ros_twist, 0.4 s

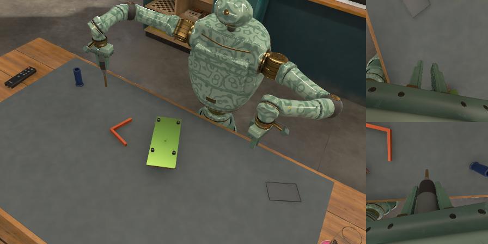R 408 -502 1023, -2 1 -100, 16 -99 -1, 33. L 443 323 1022, 0 0 -100, 97 -26 0, 18. Base. Camera 1310 405 1930, -63 -30 -71, -51 85 9

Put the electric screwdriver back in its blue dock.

right_twist: {linear: {x: -0.025, y: -0.228, z: 0.006}, angular: {x: 0.00, y: 0.00, z: 0.08}}
right_gripper: {position: 0.023}
left_twist: {linear: {x: 0.000, y: 0.000, z: 0.000}, angular: {x: 0.00, y: 0.00, z: 0.00}}
left_gripper: {position: 0.018}
cmd_vel: {linear: {x: 0.000, y: 0.000}, angular: {z: 0.000}}
